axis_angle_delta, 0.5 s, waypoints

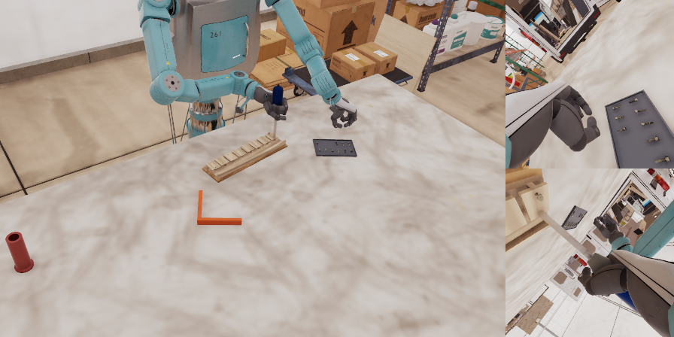R 513 -10 156, 94 -33 -5, 33 94 -2, 0, tips 37 63 103, 19 34 73, 5 33 72. L 568 241 53, 0 -1 -100, -21 -98 1, 0, tips 18 -36 106, 19 -58 108, 6 -44 74. Base. Camera 1548 -922 1060, -61 47 -64, 57 82 6

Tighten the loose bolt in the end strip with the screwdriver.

right position: 0.5 1.4 0.2; rotation: -0.94 0.33 0.00 6.5; thumb: -0.2 0.2 -0.1; index: 0.3 1.2 -1.8; middle: 0.0 1.1 -1.5
left position: 0.1 0.4 0.0; rotation: 0.49 0.56 0.67 0.1; thumb: 0.0 0.0 0.0; index: 0.0 0.0 0.0; middle: 0.0 0.0 0.0
